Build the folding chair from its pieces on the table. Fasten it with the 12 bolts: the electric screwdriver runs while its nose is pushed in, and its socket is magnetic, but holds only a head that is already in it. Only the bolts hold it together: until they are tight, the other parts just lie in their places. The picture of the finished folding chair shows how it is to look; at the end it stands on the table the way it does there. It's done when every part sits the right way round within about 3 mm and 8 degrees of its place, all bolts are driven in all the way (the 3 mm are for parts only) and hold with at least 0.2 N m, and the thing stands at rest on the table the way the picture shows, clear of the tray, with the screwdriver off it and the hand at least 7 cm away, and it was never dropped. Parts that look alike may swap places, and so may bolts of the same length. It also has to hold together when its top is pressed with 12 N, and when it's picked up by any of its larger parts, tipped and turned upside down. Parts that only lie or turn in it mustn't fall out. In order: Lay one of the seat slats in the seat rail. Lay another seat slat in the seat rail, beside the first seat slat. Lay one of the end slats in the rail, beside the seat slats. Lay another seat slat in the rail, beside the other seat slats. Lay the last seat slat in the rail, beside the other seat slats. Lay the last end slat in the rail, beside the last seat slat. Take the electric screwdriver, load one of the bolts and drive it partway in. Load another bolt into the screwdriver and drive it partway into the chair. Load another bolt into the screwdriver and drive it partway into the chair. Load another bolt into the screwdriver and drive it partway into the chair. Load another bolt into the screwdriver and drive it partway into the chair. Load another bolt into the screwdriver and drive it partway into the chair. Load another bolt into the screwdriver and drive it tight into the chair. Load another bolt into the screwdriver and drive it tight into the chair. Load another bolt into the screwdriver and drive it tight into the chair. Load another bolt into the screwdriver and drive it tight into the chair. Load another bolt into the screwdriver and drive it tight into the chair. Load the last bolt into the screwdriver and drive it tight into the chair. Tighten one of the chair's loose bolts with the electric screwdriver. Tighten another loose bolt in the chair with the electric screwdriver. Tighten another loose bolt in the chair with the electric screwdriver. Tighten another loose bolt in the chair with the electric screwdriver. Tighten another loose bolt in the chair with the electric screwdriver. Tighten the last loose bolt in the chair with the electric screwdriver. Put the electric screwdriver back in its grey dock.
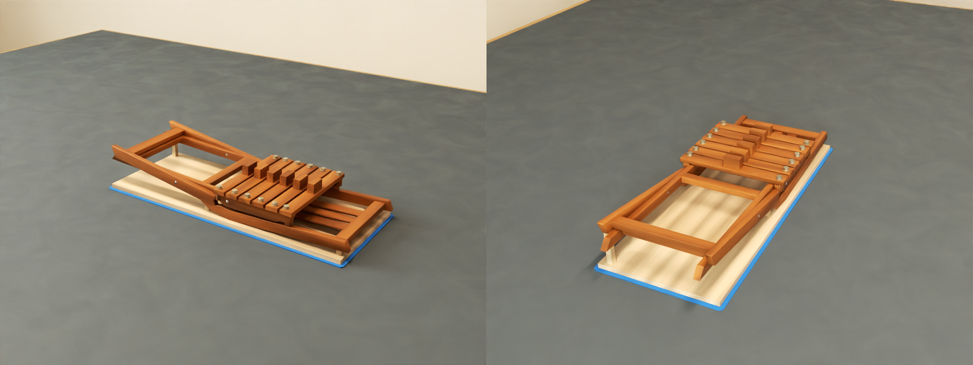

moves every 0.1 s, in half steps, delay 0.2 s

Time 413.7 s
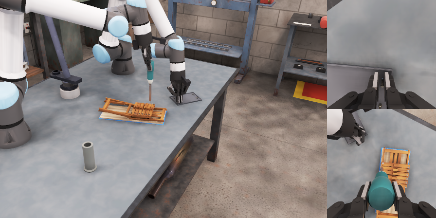C530 R488636573520598500496501400034 L527690593510598482412500452008

hold
L500502500500500500492
hold
hold
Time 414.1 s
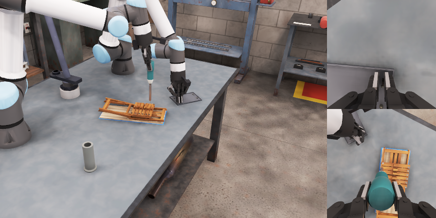C530 R488636573520598500496501400034 L527691593510598481412500452008

hold
hold
hold
hold
hold
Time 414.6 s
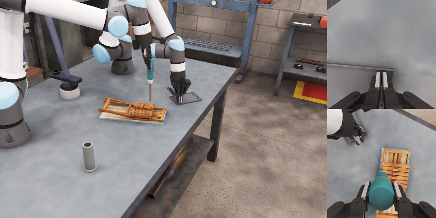C530 R488636573520598500496501400034 L527691593510598482412500452002

hold
hold
hold
hold
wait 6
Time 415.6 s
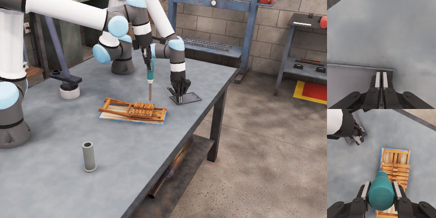C530 R488636573520598500496501400034 L527691593510598482412500452002

hold
R499506498
R497514499
R497516499
hold
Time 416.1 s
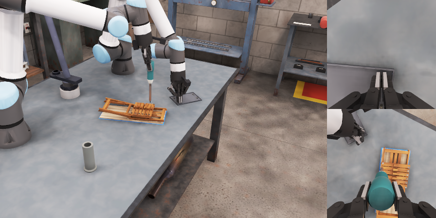C530 R488637573520598500496501400034 L527691593510598482412500452002

hold
hold
hold
hold
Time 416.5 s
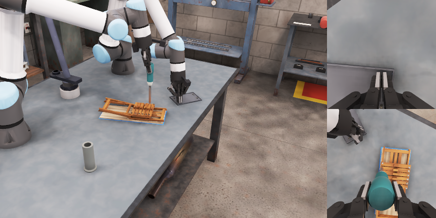C530 R488639573520598500496501400034 L527691593510598482412500452002

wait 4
R500500500
R500504500
R502508499
hold
R500500500
hold
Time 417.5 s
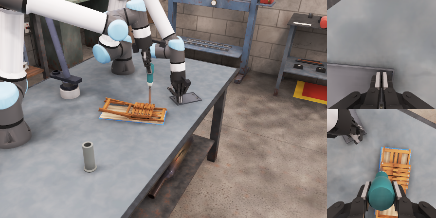C530 R488640573520598500496501400034 L527691593510598482412500452002

hold
R500500500
hold
hold
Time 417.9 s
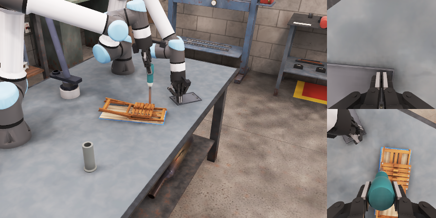C530 R488640573520598500496501400034 L527691593510598482412500452002

hold
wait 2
L501500502
R500504500 L501494502
R500506500 L500482500
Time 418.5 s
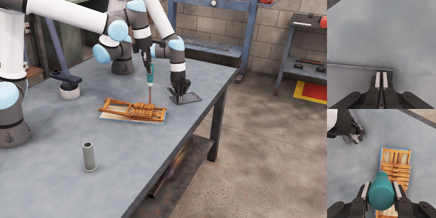C530 R488640573520598500496501400034 L527691593510598482412500452002

R500508500 L499466498499496503500
R500510500 L501454497498490507500
L506446492495476516500
L506446485492464526500
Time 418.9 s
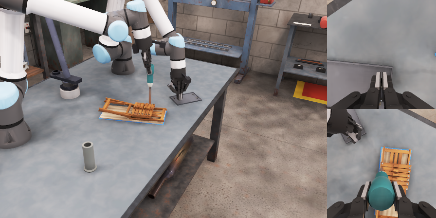C530 R488640573520598500496501400034 L527686593509598481414498450002

L506448481492456532500
R500508500 L505454477494450538500
L504462475496450539500
R500508500 L502468474498450539500
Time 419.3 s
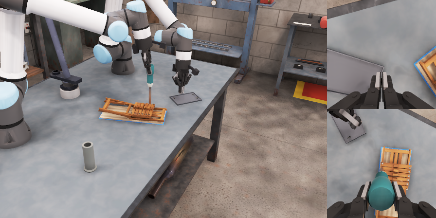C530 R488641573520598500496501400034 L528674590496597477433480428002

R500508500 L501472472501450540500
L503474472501450542500
L501478472504452543500
R500508500 L499482473508454542500
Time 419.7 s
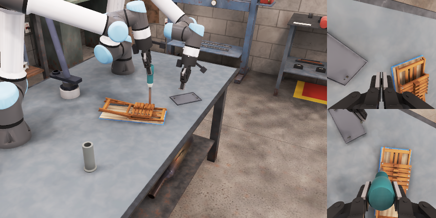C530 R488641573520598500496501400034 L529667584478593472474466410002

L499484473512454542500
R500508500 L499488473512456542500
R499508498 L498496475515456544500
L497506480516460541500
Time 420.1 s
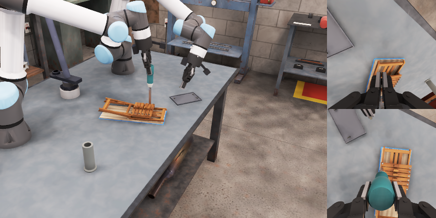C530 R488641573520598500496501400034 L529663578461586467517472406002

L496514482515466537500
R500508500 L497522486513474532500
L499528490509484520500
R500508500 L498530494506490513500
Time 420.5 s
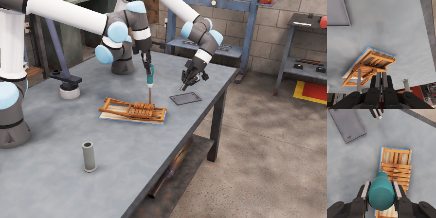C530 R488641573520598500496501400034 L528665574447576463549492413002

R500508500 L499524498
R500510500 L500514500
hold
hold
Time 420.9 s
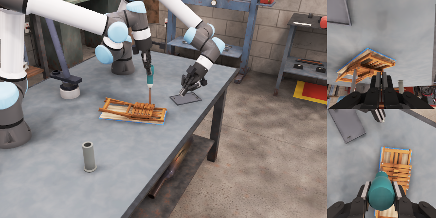C530 R488641573520598500496501400034 L528670573443573463555500416002

L500500500
hold
hold
hold
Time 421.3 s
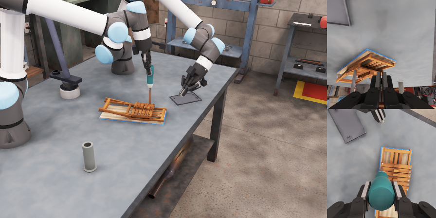C530 R488642573520598500496501400034 L528670573443574463555500416002

hold
R500508500
hold
R498508501
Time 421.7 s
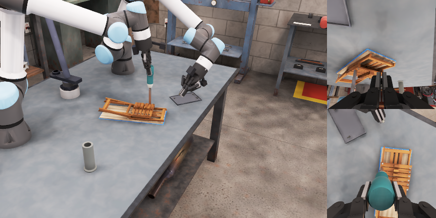C530 R488642573520598500496501400034 L528670573443574463555500416002

hold
R500508500
hold
R500508500
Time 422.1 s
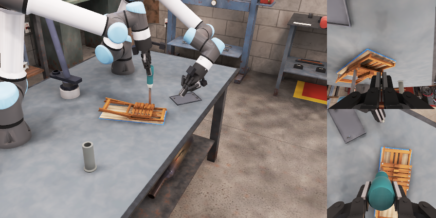C530 R488642573521598500496501400034 L528670573443574463555500416002

hold
hold
hold
R500506500
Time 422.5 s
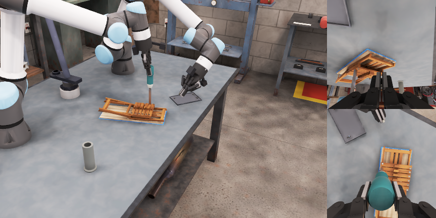C530 R488642573520598500496501400034 L528670573443574463555500416002

R500500500
R495496497503500497500
R482498489507500489500
R468502481513500481500
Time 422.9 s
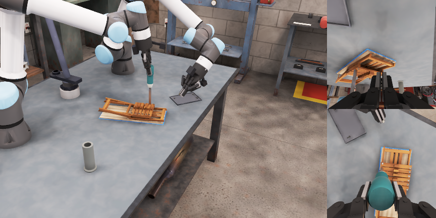C530 R488641573521598500496501400034 L528670573443574463555500416002

R460506475517500475500
R457510472520500472500
R458516474521500474500
R460520475520500477500
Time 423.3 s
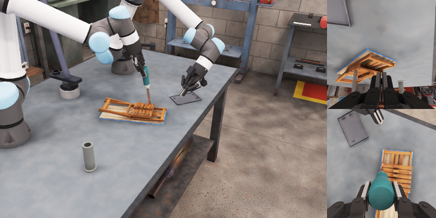C530 R481642568538592510497513401034 L528670573443574463555500416002

R463520479516500480500
R473514484513498487500
R488500489
R498486494
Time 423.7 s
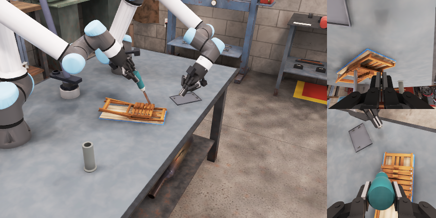C530 R472646563557580522501526403034 L528670573443574463555500416002

R504470494501500504500
R504468492
R503482495
hold
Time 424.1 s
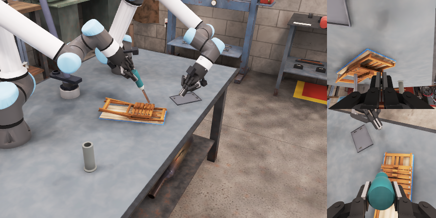C530 R472642561556580524501528404034 L528670573443574463554500416002

hold
hold
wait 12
R499496498
R497488497
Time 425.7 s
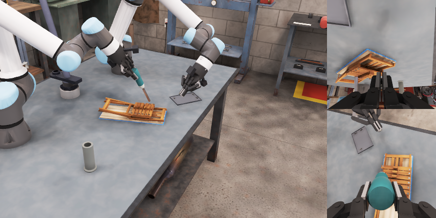C530 R472641560556580524501528404034 L528670573443574463555500416002

R498478494499498498500
R505460490497494497500
R519446487495490497500
R547438489492484496500
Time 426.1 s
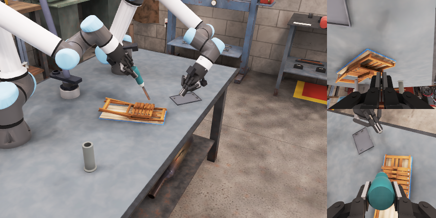C530 R472637560556579524502527404034 L528670573443574463555500416002

R571438491492480494500
R586444492491478492500
R590450493491478491500 L500500500
R590466497492478490500
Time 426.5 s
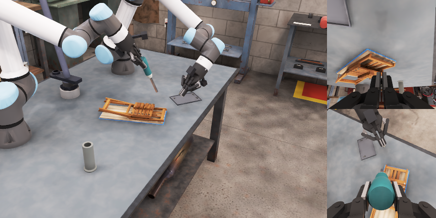C530 R484625557555579527515522404034 L528670573443574463555500416002

R582484500492480490500
R561508505495488491500
R539524508498494494500
R520526508499496496500
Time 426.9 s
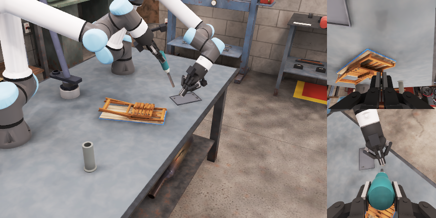C530 R502619557554578530532514406034 L528670573443574463555500416002

R508518506
hold
R500502500
hold
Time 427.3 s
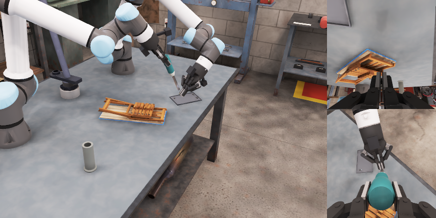C530 R506624558555577531534513407034 L528670573443574463555500416002

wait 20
L499494498
L497478497
L494462496
L494468496
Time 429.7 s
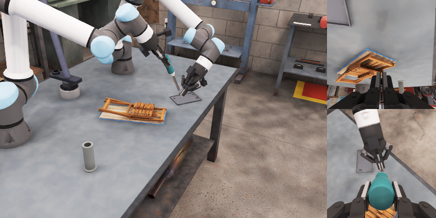C530 R506624558555577531534513407034 L528670572443574463555500416002

L499488498
hold
L500498500
hold
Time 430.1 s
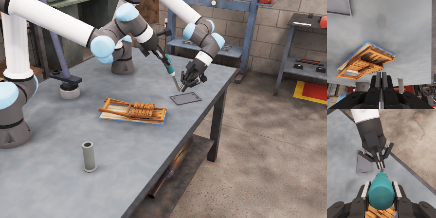C530 R506624558555577531534513407034 L527664572444574463554500416002

hold
R501500502501504502500
R501500502505510503500
R501500502508514504500
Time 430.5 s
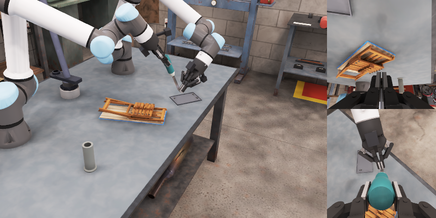C530 R506624558555577531534513407034 L527664572443574463555500416002

R500498500508518504500
R500498500505514503500
R502500499502500499500
R502500499497494499500
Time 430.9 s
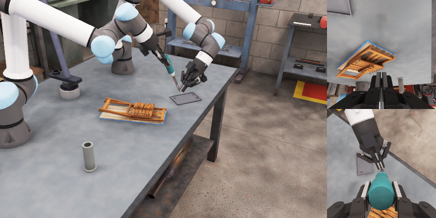C530 R506624559556578528524517404034 L527664572443574463554500416002

R501500502497496499500
R500500500499498498500
hold
hold
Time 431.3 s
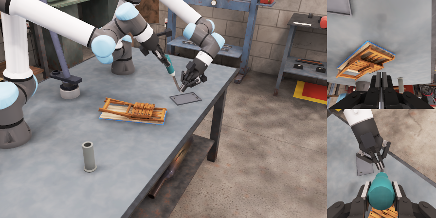C530 R506624559556578528525517405034 L527664572443574463555500416002

hold
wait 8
L500500500500500500514
L500500500500500500503
hold
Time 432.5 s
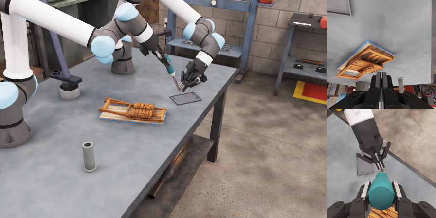C530 R506624558556578529525517405034 L527664572443574463555500416002

R497494499 L505494503
R495488497 L511484509
R490476495 L520472521508494499500
R485466494499502503500 L525466532519488500500
